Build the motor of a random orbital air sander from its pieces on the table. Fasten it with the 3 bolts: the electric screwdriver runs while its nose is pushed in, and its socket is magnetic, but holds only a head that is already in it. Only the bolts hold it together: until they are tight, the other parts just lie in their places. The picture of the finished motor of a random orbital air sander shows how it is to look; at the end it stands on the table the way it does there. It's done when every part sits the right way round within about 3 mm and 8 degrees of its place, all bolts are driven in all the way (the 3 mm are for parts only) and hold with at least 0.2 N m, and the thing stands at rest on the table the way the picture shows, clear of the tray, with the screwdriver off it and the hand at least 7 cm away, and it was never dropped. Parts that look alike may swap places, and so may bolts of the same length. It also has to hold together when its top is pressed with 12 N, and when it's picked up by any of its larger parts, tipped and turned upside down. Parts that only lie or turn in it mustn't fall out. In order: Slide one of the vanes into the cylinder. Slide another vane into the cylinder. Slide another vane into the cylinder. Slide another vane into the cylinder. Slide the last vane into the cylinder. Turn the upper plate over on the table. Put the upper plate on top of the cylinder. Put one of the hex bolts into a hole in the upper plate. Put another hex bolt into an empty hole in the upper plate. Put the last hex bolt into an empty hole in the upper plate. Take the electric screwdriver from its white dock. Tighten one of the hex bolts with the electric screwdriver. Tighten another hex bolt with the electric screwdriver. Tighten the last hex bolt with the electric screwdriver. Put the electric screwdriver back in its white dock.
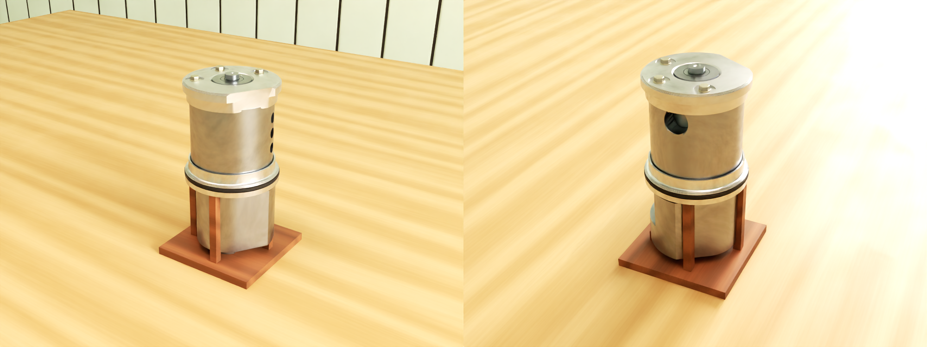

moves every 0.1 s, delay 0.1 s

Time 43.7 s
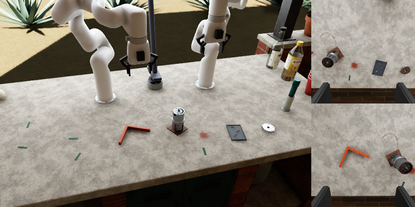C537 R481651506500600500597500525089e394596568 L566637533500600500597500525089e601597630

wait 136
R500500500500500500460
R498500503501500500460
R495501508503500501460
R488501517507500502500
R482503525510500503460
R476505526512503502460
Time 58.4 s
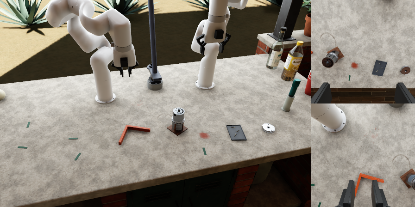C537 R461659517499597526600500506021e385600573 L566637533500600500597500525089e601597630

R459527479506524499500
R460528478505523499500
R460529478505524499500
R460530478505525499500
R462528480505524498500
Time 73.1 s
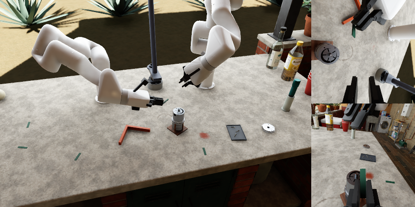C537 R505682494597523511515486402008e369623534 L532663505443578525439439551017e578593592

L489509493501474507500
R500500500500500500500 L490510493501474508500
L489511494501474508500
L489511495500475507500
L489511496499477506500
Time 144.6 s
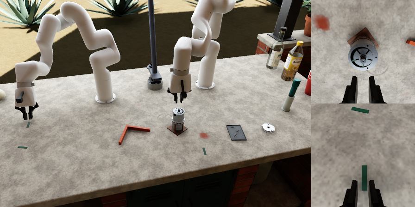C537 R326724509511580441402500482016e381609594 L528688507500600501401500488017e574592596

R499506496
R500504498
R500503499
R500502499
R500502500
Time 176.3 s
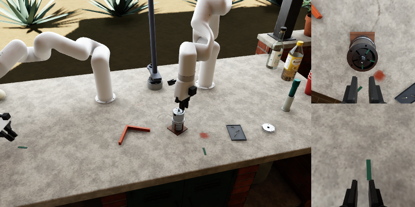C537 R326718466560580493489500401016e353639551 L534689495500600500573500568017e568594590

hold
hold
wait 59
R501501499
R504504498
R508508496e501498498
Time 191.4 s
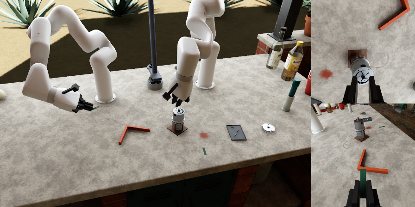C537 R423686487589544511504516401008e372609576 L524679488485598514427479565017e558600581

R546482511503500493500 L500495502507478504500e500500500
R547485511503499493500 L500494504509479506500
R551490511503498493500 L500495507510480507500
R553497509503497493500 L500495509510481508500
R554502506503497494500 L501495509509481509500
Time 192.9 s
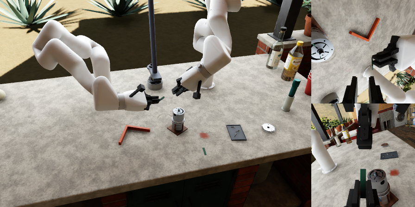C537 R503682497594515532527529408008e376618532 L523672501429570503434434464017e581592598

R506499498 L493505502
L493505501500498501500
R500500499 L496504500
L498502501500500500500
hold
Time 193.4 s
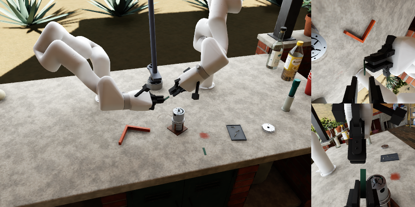C537 R506682497594515532526529408008e376618531 L520674502426567499439432460017e582591599

hold
R500500500
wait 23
L498501499
L493503498
L490506499501501500500
L490506500
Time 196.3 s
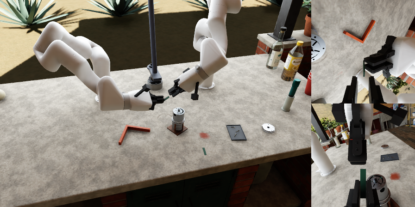C537 R506682497594515532526529408008e376618531 L519674501426567499439431460017e581592598

L492506500
L493504500
L497504500
L499503499
L499502500
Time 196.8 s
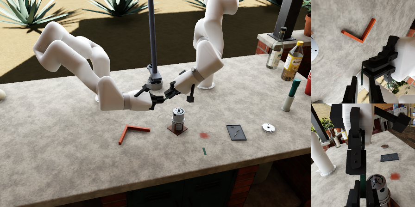C537 R506682497594515532526529408008e376618531 L515677501426567500438432460017e578592596

hold
hold
L500500500500500500483
hold
hold
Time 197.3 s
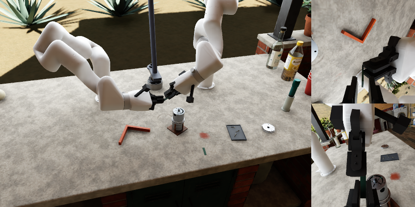C537 R506682497594515532526529408008e376618531 L515678501426567500438432460016e577592596

hold
hold
hold
hold
hold
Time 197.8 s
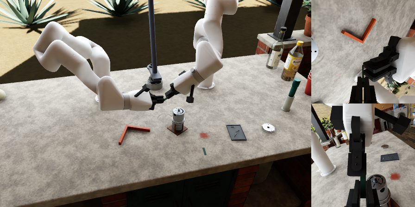C537 R506682497594515532526529408008e376618531 L515678501426567500438432460001e577592596

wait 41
R500500500500500500515
R500500500500500500509
hold
hold
hold
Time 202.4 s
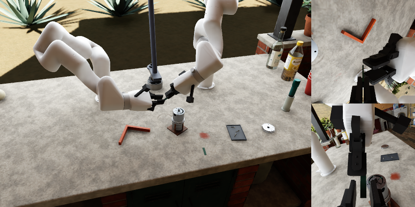C537 R506682497594515532526529408024e376618531 L515677501426567500438432460001e577592596

hold
hold
R497500499 L501499500
R493499498 L502498500
R485498496499499502500 L503497500500499499500
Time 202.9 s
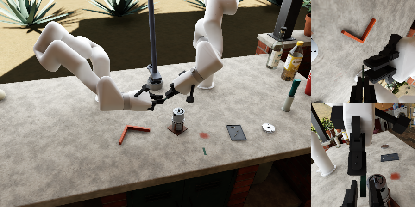C537 R505682497594515532526529408017e376618531 L515677501426567500438432460001e577592596

R480496495497498505500 L504498501500497497500
R475494492494497509500 L504498502501494494500
R473494491492495514500 L502498504502490491500
R473494491491494518500 L501499504503486487500
R474493492490494520500 L500500504504484484500
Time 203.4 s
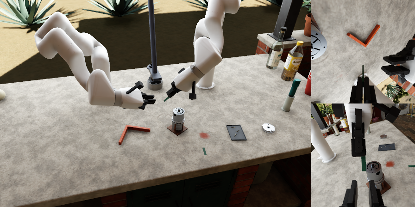C537 R493679493588533534527525407017e378609542 L517676502433574494437439452001e582591600

R474493492489494521500 L499500503504482482500
R473493492489494522500 L498501502505482482500
R473493492489495522500 L498502502505483482500
R472491490489496522500 L500503501506483482500
R472491490489496523500 L499503500508483483500
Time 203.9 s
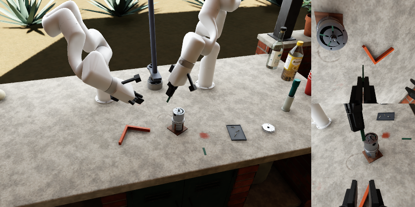C537 R479676489566569530527516405017e389599557 L516677504463591485441464428001e584591604

R471491489489496523500 L499504499509484483500
R472491490489496523500 L499505499510485483500
R470490489489497523500 L500505498510485483500
R471490490489498523500 L501506497511485484500
R471491491489498522500 L501506496512486484500
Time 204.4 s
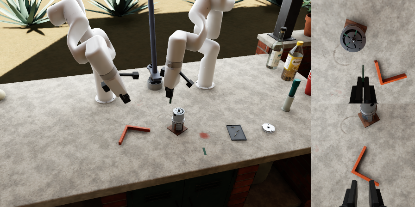C537 R464671483532593516527507404017e394596566 L516679503494600494457492410001e574592597

R474492492489498521500 L501508495513487485500
R476493491491499518500 L501508495512488487500e465517473
R484495494494499513500 L502509496510491490500
R489496496496500509500 L501510497508494492500
R495498499497500505500 L501509498505496495500
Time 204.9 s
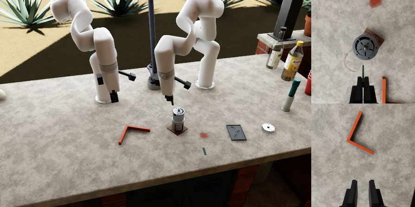C537 R452668480503600502528501404017e396595570 L517683501516598515478518404001e558599584

L501507499503498498500
L500503499
hold
hold
hold
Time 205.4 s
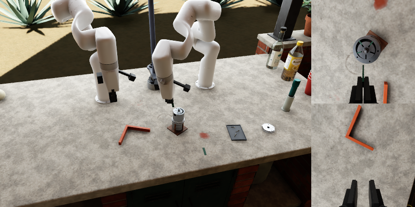C537 R452667479500600500527500404017e396595571 L517686500518596519481523404001e554602580

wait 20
L501501500
L503502499
L505503499
L505504499
L504504499
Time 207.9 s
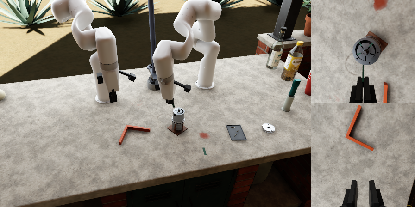C537 R452667479500600500528500404017e396595571 L518686500518596519481523405001e554601580

L504504499
L505503499500500501500
L505504500
L504504499
L503505499
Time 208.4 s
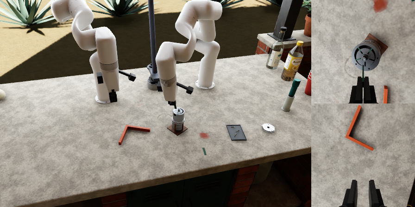C537 R452667479500600500528500404017e396595571 L521688500517597519481523405001e555601580

L503504499
L502504500
hold
L500503500
hold
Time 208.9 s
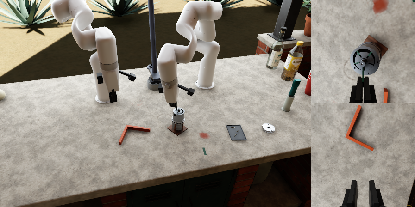C537 R452667479500600500528500404017e396595571 L522690500517597519481523405001e555601580

L500502500
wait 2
L499501499
hold
L498502499499500500500
L498502500498500501500
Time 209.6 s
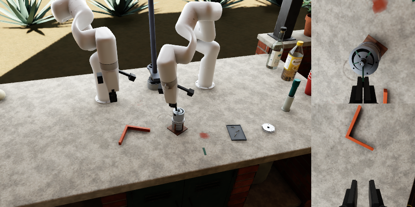C537 R452667479500600500528500404017e396595571 L521691499518596519481523405001e555601580

L498501501496500501500
L498501502495500502500
L499501503494500504500
L500501503494499505500
L502500502494499506500
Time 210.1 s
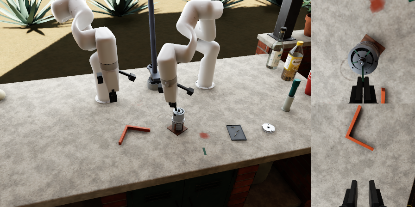C537 R452667479500600500528500404017e396595571 L521691500516598513481516403001e557599583

L502500502495500506500
L502500502495500506500
L502501502495499507500
L502501501496499507500
L502502501497500506500
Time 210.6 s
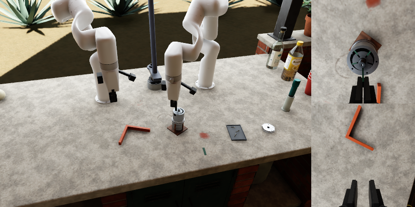C537 R452667479500600500528500404017e396595571 L522692501505600504481505402001e565595589

L501503501
L500503501499500501500
L499502501
hold
hold
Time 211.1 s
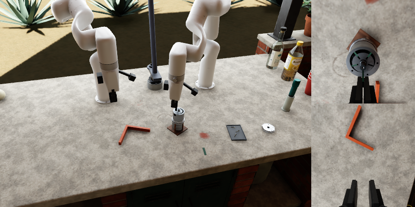C537 R452667479500600500528500404017e396595571 L523693501500600501481501402001e567594591

hold
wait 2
L500501501499500501500
L500503501498500501500
L500507502
L499512502
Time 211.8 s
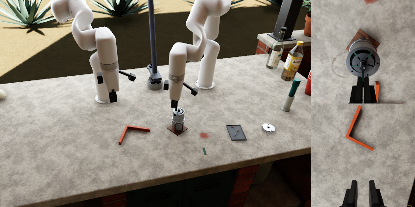C537 R452667479500600500528500404017e396595571 L523693502500600499481499402001e568594591

L499513502
L500511501502500500500
L500508500
hold
L500502500501500500514
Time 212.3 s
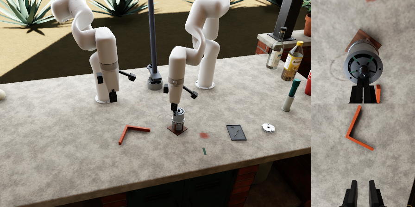C537 R452667479500600500528500404017e396595571 L523698502500600500481500402001e566595590

L500500500501500500511
hold
hold
L501500499
hold
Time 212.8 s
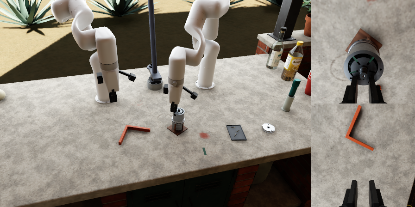C537 R452667479500600500528500404017e396595571 L523698502500600501481501402017e565595589

L501499500
L501496500
L500492500
L500486499
L500482500
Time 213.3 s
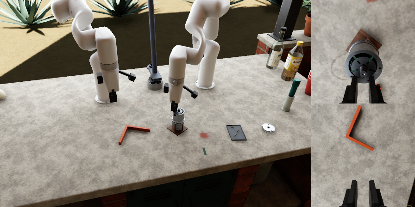C537 R452667479500600500528500404017e396595571 L523696502500600501481501402017e566595590

L500481501
L501486502500500500500
L500490500
L500495500
hold
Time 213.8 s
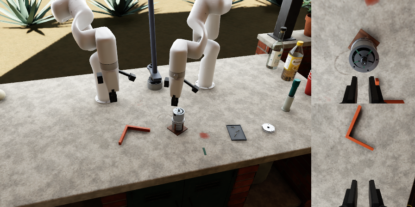C537 R452667479500600500528500404017e396595571 L523689502499600500481500402017e569594592

hold
L500500500
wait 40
L501501497500503500500
L503503493500506500500
L506505487500510500500
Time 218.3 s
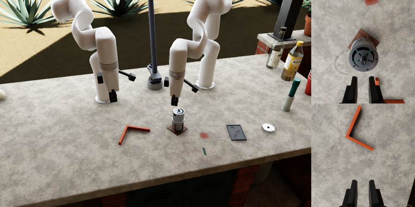C537 R452667479500600500528500404017e396595571 L523688501500600500479500402017e569594592

L509507482500515500500
L512509477500520500500
L514510472500524500500
L514510470500525500500
L513510470499525500500
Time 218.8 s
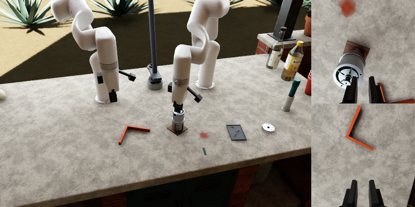C537 R452667479500600500528500404017e396595571 L528692491500600501451501413017e564596585

L514512472499526500500
L515512473500526500500
L515510474499525499500
L516511476496523498500
L517510481492521497500
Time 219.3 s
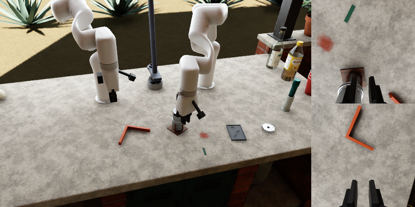C537 R452667479500600500528500404017e396595571 L536698477501600500418501443017e561602574

L520513487488518495500
L522513493483515494500
L523513497479513493500
L524514501477512494500
L524515504477512495500e500494514
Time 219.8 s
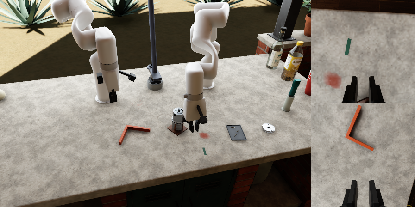C537 R452667479500600500528500404017e396595571 L547704470508597476404501472017e563600577

L523517504479511497500
L519518503481510498500
L516520503486507499500
L510518502490505500500
L505514500494502500500
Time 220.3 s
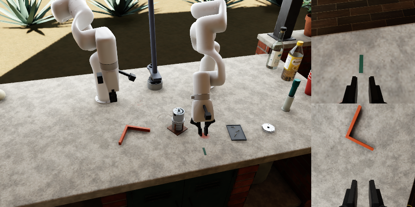C537 R452667479500600500528500404017e396595571 L557713472506583444401501490017e559601578

L502512502
L500506500499500500500
L500503500
hold
hold
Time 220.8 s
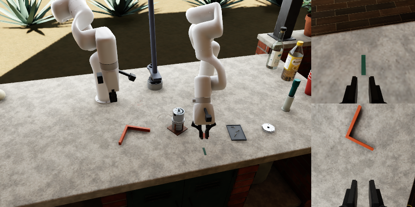C537 R452667479500600500528500404017e396595571 L559718472505580440400500492017e554605574

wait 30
L500501499
L499505495
L500509491
L501514487
L502516486
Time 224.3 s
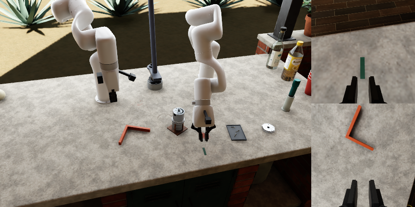C537 R452667479500600500528500404017e396595571 L559720469505580440400500492017e553606572

L501516488
L501511491
L501507495
L500505498
L500503500500499500500
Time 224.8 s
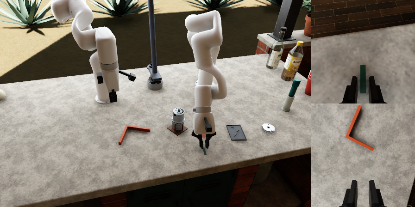C537 R452667479500600500528500404017e396595571 L559726464505580440400500492017e552612565

L499501500
hold
L501501500
L500501499
L500502499500500500483
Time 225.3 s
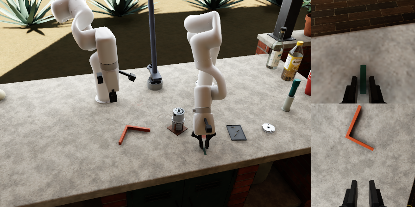C537 R452667479500600500528500404017e396595571 L559727464506580440400500491017e552613564

hold
hold
hold
hold
hold
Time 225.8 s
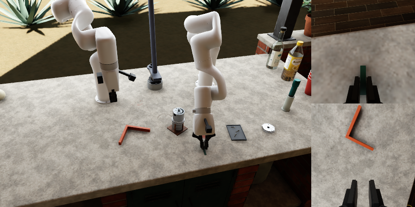C537 R452667479500600500528500404017e396595571 L559727464506580440400500491009e552613564

hold
hold
L500500501
L500498501
L500495500
L500490499
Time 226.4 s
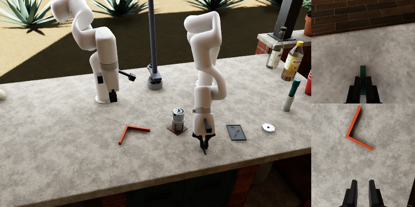C537 R452667479500600500528500404017e396595571 L559727464506580440400500491008e552613564

L501489499
L501493500
hold
hold
hold
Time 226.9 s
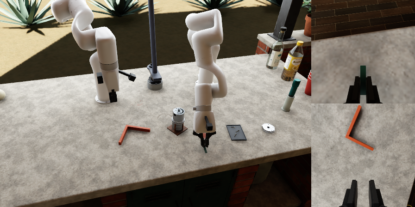C537 R452667479500600500528500404017e396595571 L559724464506580440400500491008e553610566

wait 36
R501500500500499500500 L500499500
R505501502499497500500 L500494500500501500500
R510502505498494500500 L500486500500502500500
R520502509495489500500 L501475502501503499500
R528501511493485499500 L502465505502506499500
R537501514491481499500e488505500 L502455508502509498500
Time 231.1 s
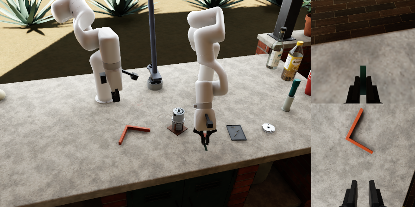C537 R456668481501600497536497407017e395596571 L560719465505580440400501493008e557607569

R540502515490478498500 L505449510503511497500
R543502517489477497500 L502446512503513497500
R545501520489477495500 L504443511502514496500
R542499520490478494500 L501445513503514496500
R540499518491478494500 L500447513503514496500
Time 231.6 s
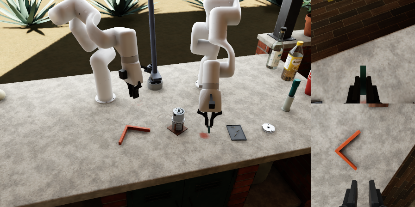C537 R477669490509598481567480429017e390597570 L561692469497582442401506513008e577594588

R540500517492477493500 L501447513502514496500
R542501518492477492500 L502448514501514496500
R541501516493478491500 L503447513501513496500
R541502514493478491500 L503446511501513496500
R539502512494478490500 L502449511501514496500
